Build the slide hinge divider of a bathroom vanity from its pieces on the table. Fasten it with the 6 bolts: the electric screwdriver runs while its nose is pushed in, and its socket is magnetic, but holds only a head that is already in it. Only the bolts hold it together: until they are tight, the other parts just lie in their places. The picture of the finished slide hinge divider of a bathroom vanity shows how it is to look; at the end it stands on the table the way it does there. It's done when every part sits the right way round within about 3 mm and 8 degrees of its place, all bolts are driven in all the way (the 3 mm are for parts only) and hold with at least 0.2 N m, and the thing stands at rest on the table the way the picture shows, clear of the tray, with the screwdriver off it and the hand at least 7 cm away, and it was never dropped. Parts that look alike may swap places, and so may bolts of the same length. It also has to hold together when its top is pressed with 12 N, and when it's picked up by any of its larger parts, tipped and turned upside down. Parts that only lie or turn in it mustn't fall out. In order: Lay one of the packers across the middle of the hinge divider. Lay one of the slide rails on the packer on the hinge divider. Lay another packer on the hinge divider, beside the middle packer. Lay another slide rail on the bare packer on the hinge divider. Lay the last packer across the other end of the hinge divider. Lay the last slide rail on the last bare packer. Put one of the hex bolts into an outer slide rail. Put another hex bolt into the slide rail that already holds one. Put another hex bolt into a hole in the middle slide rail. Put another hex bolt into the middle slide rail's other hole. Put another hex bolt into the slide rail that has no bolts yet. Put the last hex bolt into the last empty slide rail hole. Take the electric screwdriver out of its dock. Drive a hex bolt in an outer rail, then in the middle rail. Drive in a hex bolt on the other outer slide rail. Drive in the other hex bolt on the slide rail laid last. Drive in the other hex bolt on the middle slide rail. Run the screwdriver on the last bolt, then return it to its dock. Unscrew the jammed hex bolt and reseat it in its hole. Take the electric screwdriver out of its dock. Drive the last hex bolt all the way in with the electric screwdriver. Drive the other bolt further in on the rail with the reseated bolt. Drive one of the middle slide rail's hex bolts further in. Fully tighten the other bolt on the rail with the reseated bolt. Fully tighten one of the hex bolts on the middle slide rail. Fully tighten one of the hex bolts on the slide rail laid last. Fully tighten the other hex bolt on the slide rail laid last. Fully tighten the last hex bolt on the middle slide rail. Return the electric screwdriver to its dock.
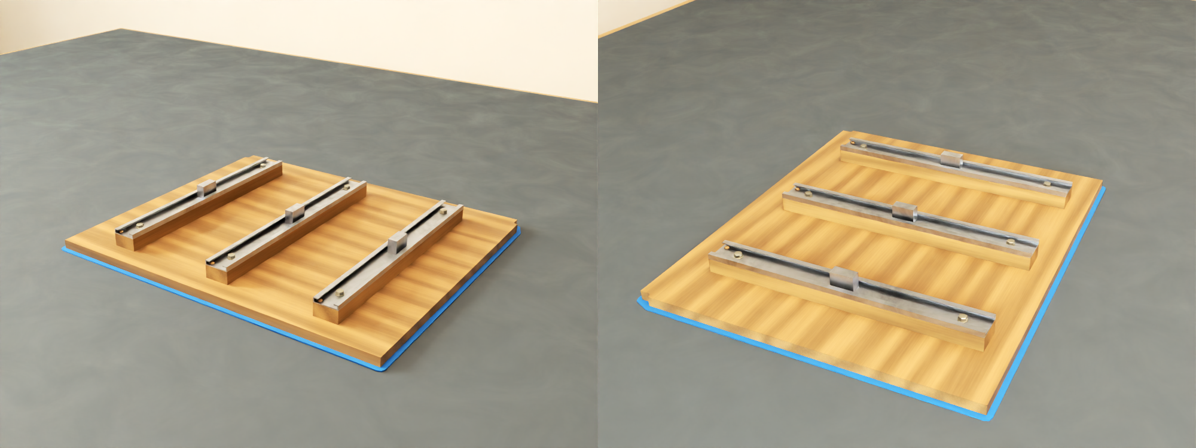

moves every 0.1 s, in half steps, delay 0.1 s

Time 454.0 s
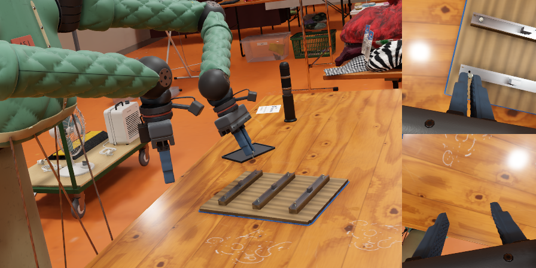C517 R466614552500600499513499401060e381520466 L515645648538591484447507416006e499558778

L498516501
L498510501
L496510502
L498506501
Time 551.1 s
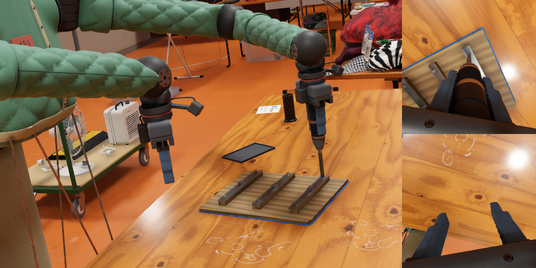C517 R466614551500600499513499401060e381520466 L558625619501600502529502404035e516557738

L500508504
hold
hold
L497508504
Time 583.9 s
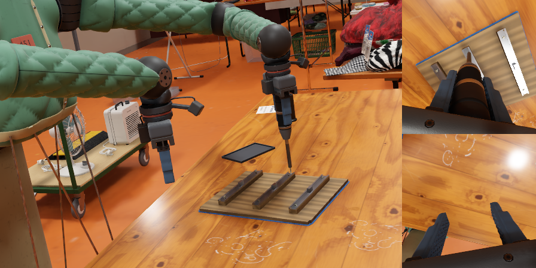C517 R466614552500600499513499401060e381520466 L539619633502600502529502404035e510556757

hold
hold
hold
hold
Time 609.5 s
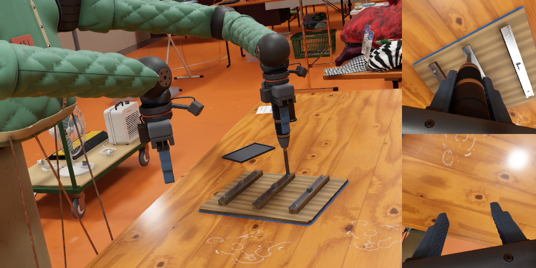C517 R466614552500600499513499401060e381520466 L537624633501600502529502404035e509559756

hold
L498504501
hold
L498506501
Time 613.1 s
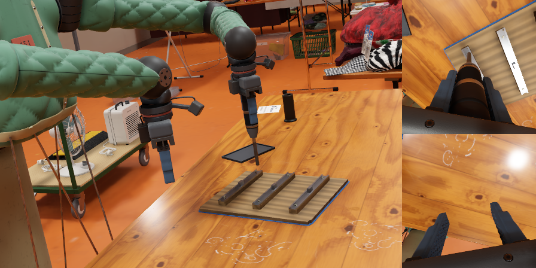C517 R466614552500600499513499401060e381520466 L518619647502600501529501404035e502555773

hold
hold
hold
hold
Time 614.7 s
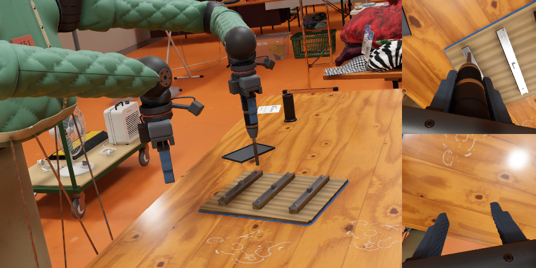C517 R466614552500600499513499401060e381520466 L518619647502600501529501404035e502555773

hold
hold
hold
hold
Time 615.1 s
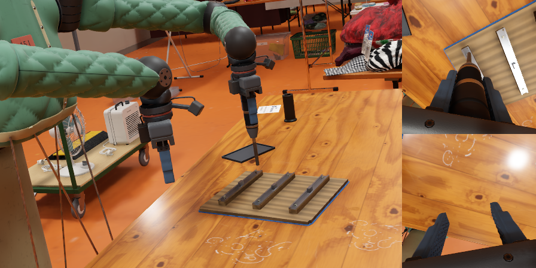C517 R466614552500600499513499401060e381520466 L518619647502600501529501404035e502555773

hold
hold
hold
hold
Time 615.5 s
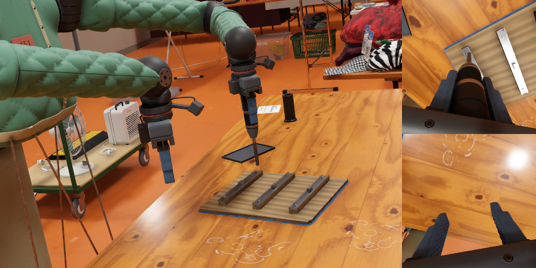C517 R466614552500600499513499401060e381520466 L518619647502600501529501404035e502555773

hold
hold
hold
hold
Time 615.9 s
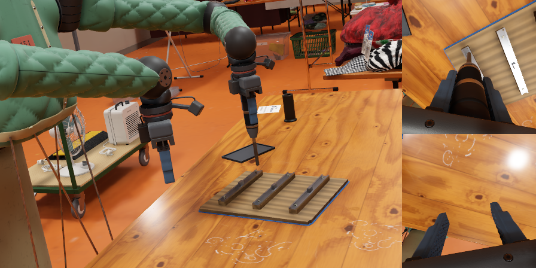C517 R466614552500600499513499401060e381520466 L518619647502600501529501404035e502555773

hold
hold
hold
hold
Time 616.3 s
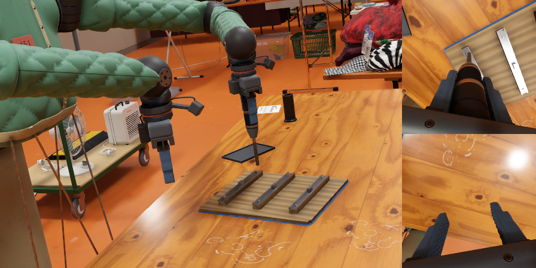C517 R466614552500600499513499401060e381520466 L518619647502600501529501404035e502555773

hold
hold
hold
hold
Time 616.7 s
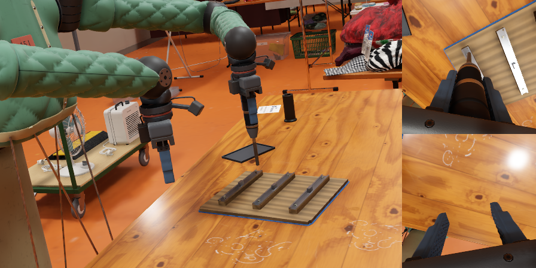C517 R466614552500600499513499401060e381520466 L518619647502600501529501404035e502555773

hold
hold
hold
hold
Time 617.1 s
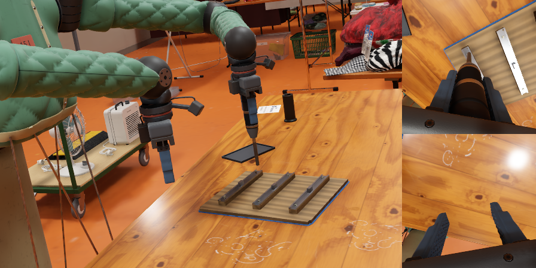C517 R466614552500600499513499401060e381520466 L518619647502600501529501404035e502555773

hold
hold
hold
hold
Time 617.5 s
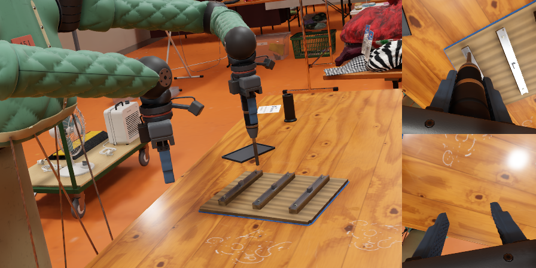C517 R466614552500600499513499401060e381520466 L518619647502600501529501404035e502555773

hold
hold
hold
hold
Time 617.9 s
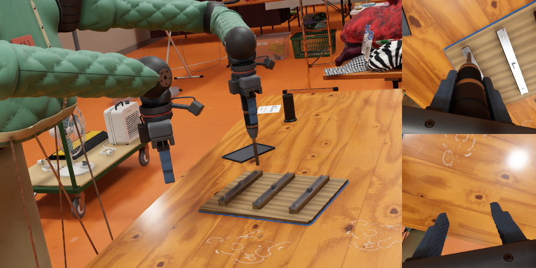C517 R466614552500600499513499401060e381520466 L518619647502600501529501404035e502555773

hold
hold
hold
hold
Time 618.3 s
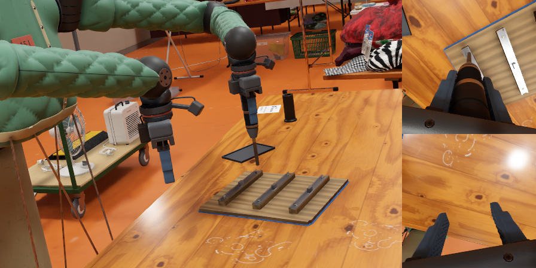C517 R466614552500600499513499401060e381520466 L518619647502600501529501404035e502555773

hold
hold
hold
hold
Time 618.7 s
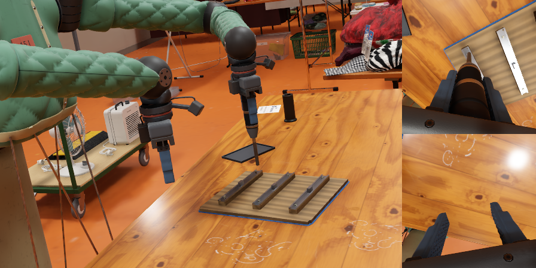C517 R466614552500600499513499401060e381520466 L518619647502600501529501404035e502555773

hold
hold
hold
hold
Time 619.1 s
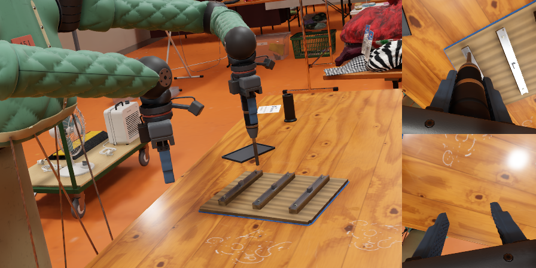C517 R466614552500600499513499401060e381520466 L518619647502600501529501404035e502555773

hold
hold
hold
hold
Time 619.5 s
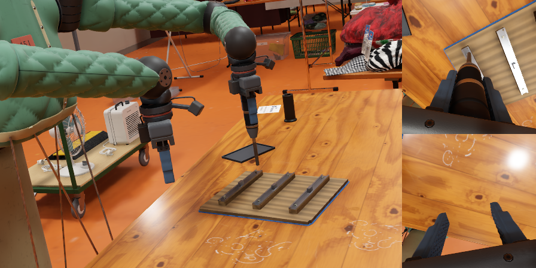C517 R466614552500600499513499401060e381520466 L518619647502600501529501404035e502555773

hold
hold
hold
hold
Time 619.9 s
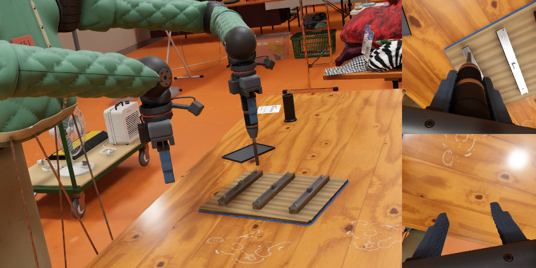C517 R466614552500600499513499401060e381520466 L518619647502600501529501404035e502555773

hold
hold
hold
hold
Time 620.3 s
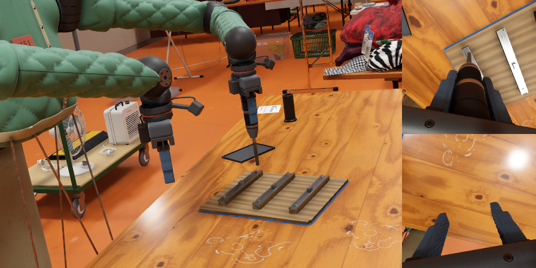C517 R466614552500600499513499401060e381520466 L518619647502600501529501404035e502555773

hold
hold
hold
hold
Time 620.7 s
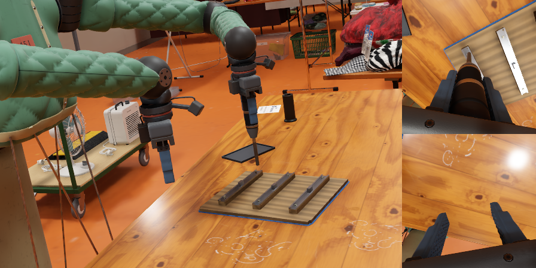C517 R466614552500600499513499401060e381520466 L518619647502600501529501404035e502555773

hold
hold
hold
hold
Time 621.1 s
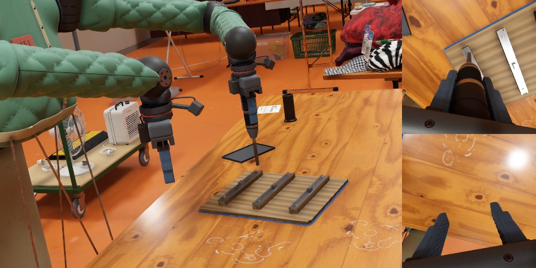C517 R466614552500600499513499401060e381520466 L518619647502600501529501404035e502555773

hold
hold
hold
hold
